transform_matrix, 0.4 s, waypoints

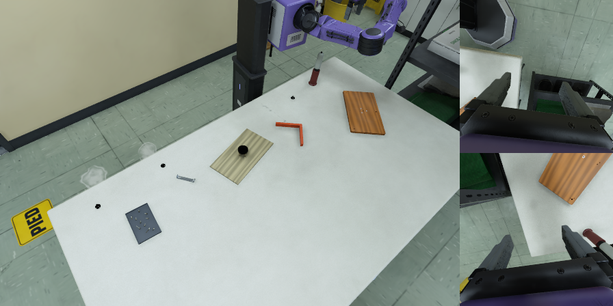R 423 -380 241, 0 0 -100, -99 -12 0, 94. L 538 -81 240, -1 0 -100, 99 12 -1, 94. Base. Camera -914 -1189 1088, 30 53 -79, 87 -49 0
right matrix: 0.120 -0.993 -0.002 0.423 -0.993 -0.120 -0.002 -0.380 0.002 0.003 -1.000 0.241; gripper: 0.094
left matrix: -0.118 0.993 -0.012 0.538 0.993 0.118 0.001 -0.081 0.003 -0.011 -1.000 0.240; gripper: 0.094
base: 0.000 0.000 0.000

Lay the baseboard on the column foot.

right matrix: 0.058 -0.998 0.002 0.398 -0.998 -0.058 -0.007 -0.405 0.007 -0.002 -1.000 0.242
left matrix: -0.054 0.999 -0.002 0.531 0.999 0.054 0.002 -0.114 0.002 -0.002 -1.000 0.241
base: 0.000 0.000 -0.098
